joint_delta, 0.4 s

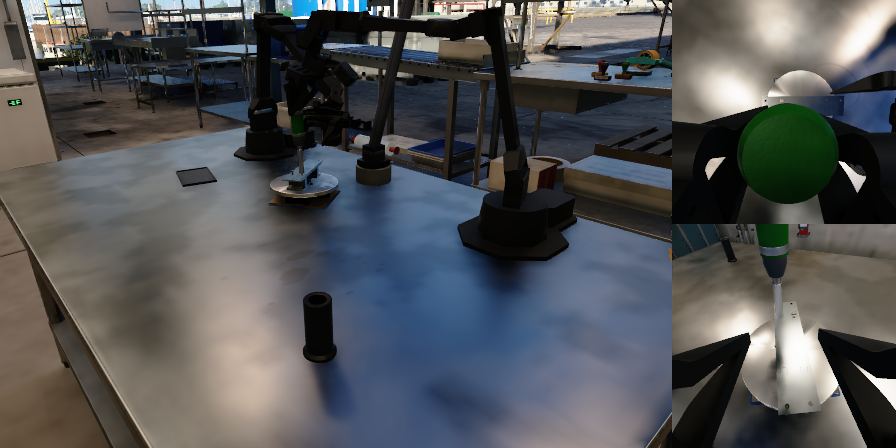R joints 95 9 119 -80 54 -62, 184 -36 136, 76 45 -47, 51 -86 -1, 62. L joints 67 14 72 -3 74 8, 261 12 233, 18 -30 -94, -87 -50 0, 29. Camera 915 945 438, -58 -71 -40, -77 64 -3

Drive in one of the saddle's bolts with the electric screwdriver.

L500500500500500500490
